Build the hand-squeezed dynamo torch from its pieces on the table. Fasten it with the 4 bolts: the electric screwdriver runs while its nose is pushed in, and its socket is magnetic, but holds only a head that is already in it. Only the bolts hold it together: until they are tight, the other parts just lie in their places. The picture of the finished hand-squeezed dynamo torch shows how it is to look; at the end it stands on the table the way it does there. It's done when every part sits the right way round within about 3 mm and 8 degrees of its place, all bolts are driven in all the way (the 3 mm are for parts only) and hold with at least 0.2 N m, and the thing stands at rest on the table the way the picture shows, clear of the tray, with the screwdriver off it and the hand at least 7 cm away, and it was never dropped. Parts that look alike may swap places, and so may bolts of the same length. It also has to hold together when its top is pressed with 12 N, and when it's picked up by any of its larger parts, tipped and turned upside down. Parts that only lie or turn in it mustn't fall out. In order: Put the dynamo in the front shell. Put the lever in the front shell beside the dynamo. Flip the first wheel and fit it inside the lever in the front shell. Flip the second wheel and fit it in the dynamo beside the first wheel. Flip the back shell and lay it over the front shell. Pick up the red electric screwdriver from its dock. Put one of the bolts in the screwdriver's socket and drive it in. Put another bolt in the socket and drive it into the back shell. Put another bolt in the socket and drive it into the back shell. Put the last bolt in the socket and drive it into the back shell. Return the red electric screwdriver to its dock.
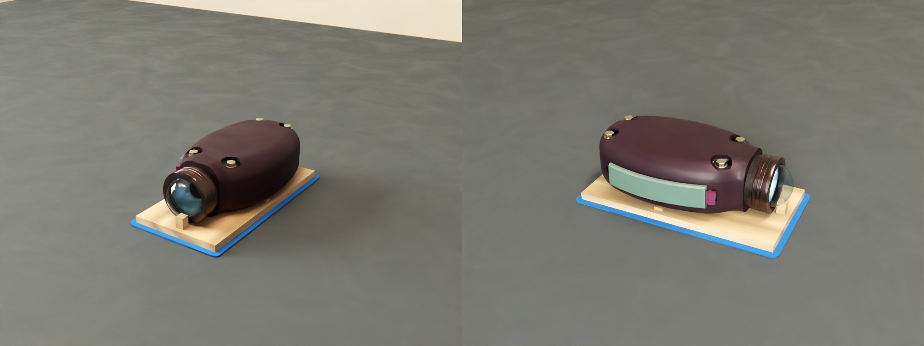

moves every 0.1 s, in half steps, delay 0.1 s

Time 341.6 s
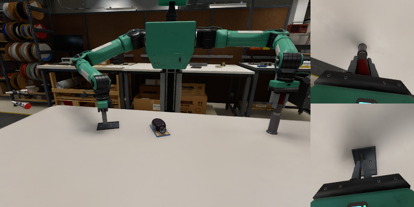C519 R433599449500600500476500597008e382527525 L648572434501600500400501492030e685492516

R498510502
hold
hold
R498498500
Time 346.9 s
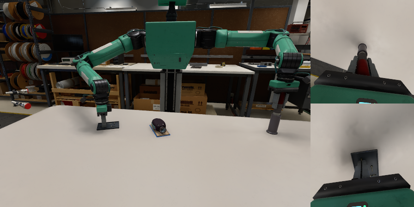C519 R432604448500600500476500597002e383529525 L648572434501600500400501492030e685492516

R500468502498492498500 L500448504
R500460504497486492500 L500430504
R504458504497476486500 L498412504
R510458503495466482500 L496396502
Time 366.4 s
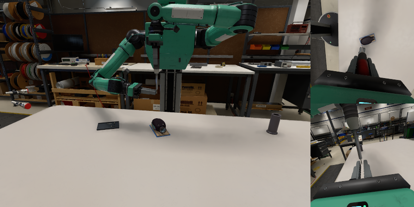C519 R500557452598510482482500402010e399561541 L502522453500600501479501402030e594474445

R458528495501488516500 L513516483500522502500
R482554475500480526500 L518530471500534502500
R516574463500474536500 L524538462500544500500
R536580464501472540500 L529552456498556500500
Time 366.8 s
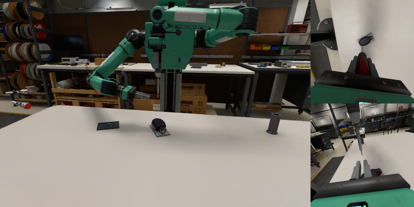C519 R494566449597524493493498400010e397557538 L504527448500600501461501408030e596477445

R536576474500474536500 L531558456498562500500
R533568488498476532500 L528562464500562500500
R528560498500480528500 L522560473500558500500
R524550502499486520500 L515556483500550500500
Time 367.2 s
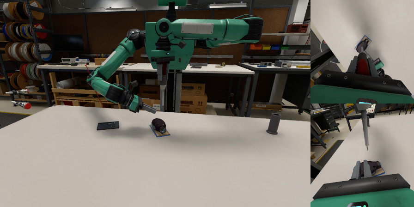C519 R501582444588547510512498401010e404555520 L510541439500600500425501434030e602486445

R520540505499494510500 L509552491500538500500
R516526505500498504500 L506544498500522500500
R512518505 L502536502
L500528502
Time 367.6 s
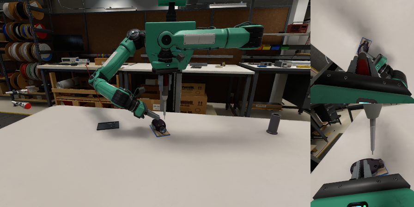C519 R505590445584553515517500401010e409555515 L511552437500600500412500453030e604492445

L500520502
R500498502
L500498502
hold
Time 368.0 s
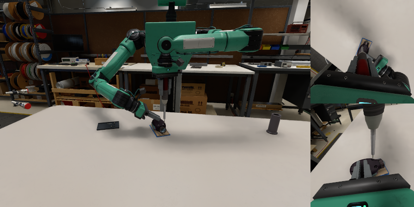C519 R506591445584553514517500401010e410556515 L511556437501600500412501453030e604495445

hold
hold
hold
hold
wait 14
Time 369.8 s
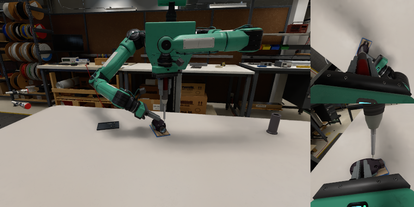C519 R506591445584553514517500401010e410556515 L511556437500600500412501453030e604495445

hold
hold
hold
hold
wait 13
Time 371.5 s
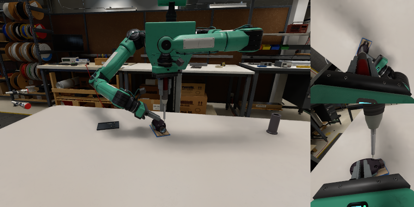C519 R506591445584553514517500401010e410556515 L511556437500600500412501453030e604495445

hold
hold
hold
hold
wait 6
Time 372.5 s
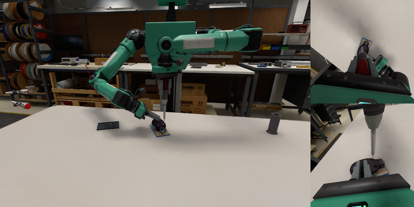C519 R506591445584553514517500401010e410556515 L511556437500600500412501453030e604495445

hold
hold
hold
hold
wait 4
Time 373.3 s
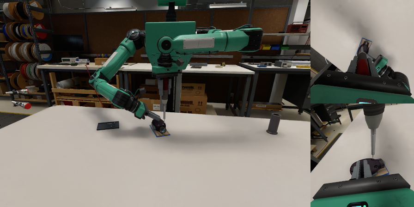C519 R506591445584553514517500401010e410556515 L511556437500600500412501453030e604495445

hold
hold
hold
hold
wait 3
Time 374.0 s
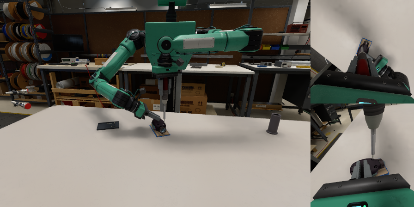C519 R506591445584553514517500401010e410556515 L511556437500600500412501453030e604495445

hold
hold
hold
hold
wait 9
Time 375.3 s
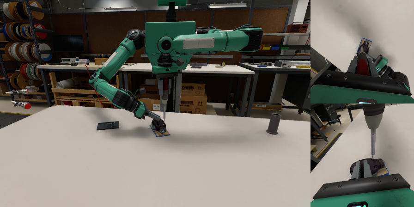C519 R506591445584553514517500401010e410556515 L511556437500600500412501453030e604495445

hold
hold
hold
hold
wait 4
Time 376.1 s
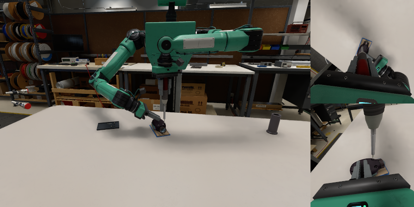C519 R506591445584553514517500401010e410556515 L511556437500600500412501453030e604495445

hold
hold
R502500502
R502502502
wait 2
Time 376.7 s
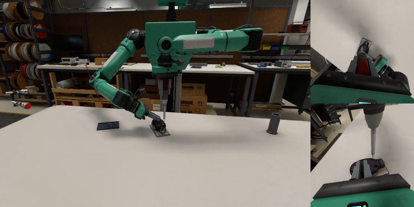C519 R506591445584553514517500401010e410556515 L511556437500600500412501453030e604495445

R500498502
hold
hold
R500500502
R500502502 L500498502
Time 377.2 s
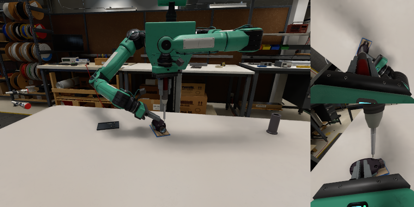C519 R506591445584553514517500401010e410556515 L511556437500600500412501453030e604495445

R502502502 L498502502
R502502502 L498506504
R502502502 L498506504
R500502502 L500506504
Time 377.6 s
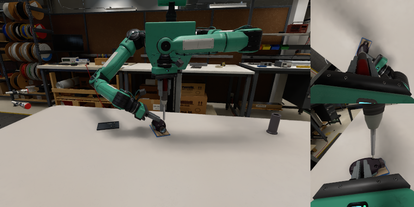C519 R506592445584553514517500401010e410556515 L511557437500600500412501453030e603495445

R500502502
R500504502
hold
L502498502
L502498500
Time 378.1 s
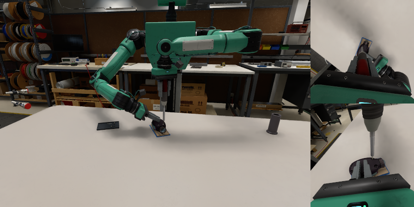C519 R506592445584552514517500401010e410556515 L511558437500600500412501453030e603496445

hold
L500498500
hold
L500498502
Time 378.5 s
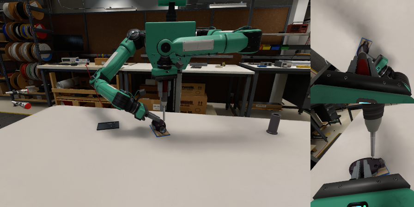C519 R506592445584552514517500401010e410556515 L511558437500600500412501453030e603496445

L500498504
hold
hold
hold
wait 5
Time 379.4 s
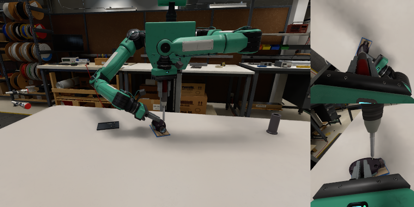C519 R506592445584552514517500401010e410557515 L511558437500600500412501453030e603496445

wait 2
L504498500
L504498498
L504498498
L502498502
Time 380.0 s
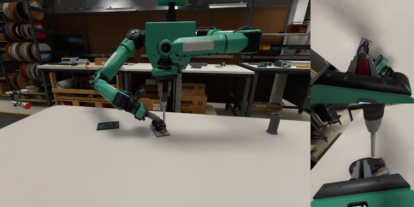C519 R506592445584552514517500401010e410557515 L511559437500600500412500453030e603496445

hold
L500498504
L498498504
hold
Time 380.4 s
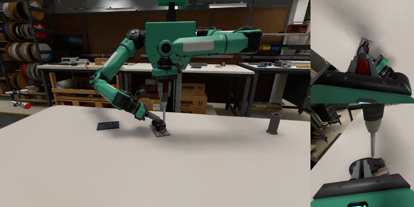C519 R506592445584552514517500401010e410557515 L511559437500600500412500453030e603497445

L498498500
L500498498
hold
L502500500
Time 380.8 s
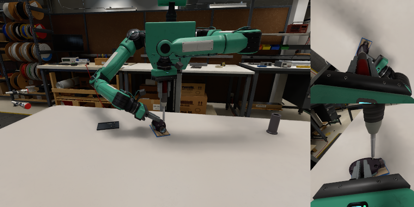C519 R506592445584552514517500401010e410557515 L511559437501600500412501453030e603497445

L504500500
hold
L502498502
hold
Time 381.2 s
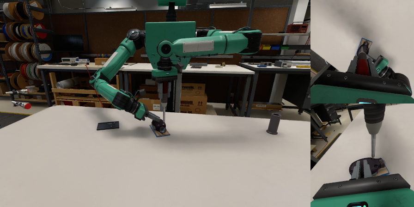C519 R506592445584552514517500401010e410557515 L511560436500600501412501453030e603497445

L500498504
hold
hold
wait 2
Le500526502
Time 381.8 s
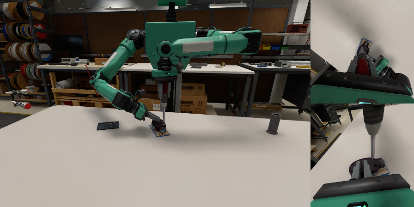C519 R506592445584552514517500401010e410557515 L511560437500600500412501453030e603497445

hold
L502502502
L502502502
L502506502
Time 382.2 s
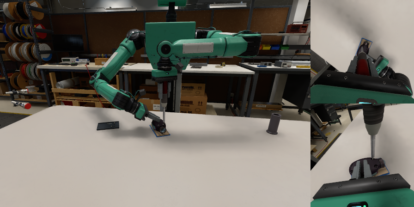C519 R506592445584552514517500401010e410557515 L511560437500600500412500453030e603500445

L502504502
L502502502
L500500502
L500500502
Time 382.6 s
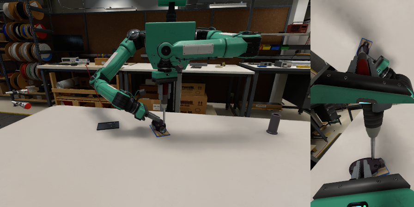C519 R506592445584552514517500401010e410557515 L511561437500600500412500453030e603501445

hold
L500500502
hold
L502500500
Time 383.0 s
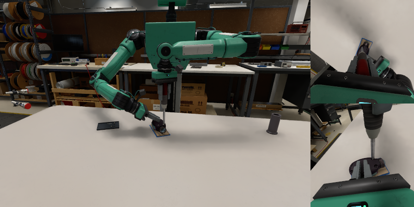C519 R506592445584552514517500401010e410557515 L511562437500600500412501453030e603501445

L502502500
L502496502
hold
hold
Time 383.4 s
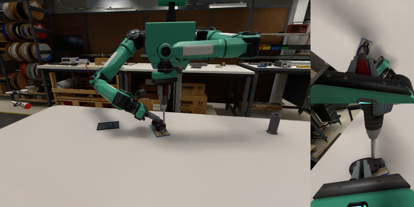C519 R506592445584552514517500401010e410557515 L511562437500600501412500453030e603502445

hold
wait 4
L502500500
L502504500
L502508502
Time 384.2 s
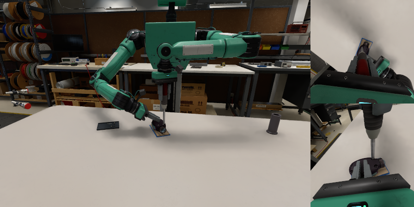C519 R506592445584552514517500401010e410557515 L511562437500600500412500453030e603502445

L502510502
R500506502
L502508500
hold
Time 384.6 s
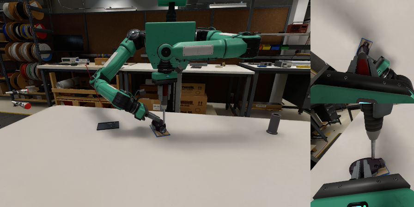C519 R506592445584552514517500401010e410557515 L511563437500600500412500453030e603502445

R500504502 L502508500
L502508502
L502510502
hold
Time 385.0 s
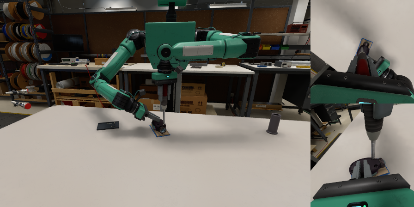C519 R506592445584552514517500401010e410557515 L511563437500600501412500453030e603502445

hold
hold
hold
L502510500
